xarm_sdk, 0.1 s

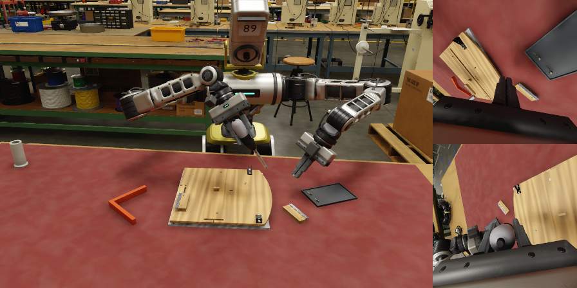R 473 -31 214, 42 47 -77, -7 -83 -55, 33. L 453 139 83, 4 -53 -84, 68 63 -37, 2. Base. Camera 1408 -137 628, -91 2 -42, 2 100 0
right.set_servo_cartesian([472.7, -30.6, 214.1, -144.5, -18.6, -17.7])
right.set_gripper_position(253)
left.set_servo_cartesian([452.6, 138.5, 82.9, -156.5, 23.0, 142.3])
left.set_gripper_position(12)
base.move(0.0, 0.0, 0.0)

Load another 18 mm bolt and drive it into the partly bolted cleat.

right.set_servo_cartesian([471.9, -23.8, 215.0, -143.2, -17.7, -18.6])
right.set_gripper_position(182)
left.set_servo_cartesian([457.0, 117.1, 85.6, -160.4, 38.8, 123.7])
left.set_gripper_position(0)
base.move(-0.1, 0.0, 0.0)
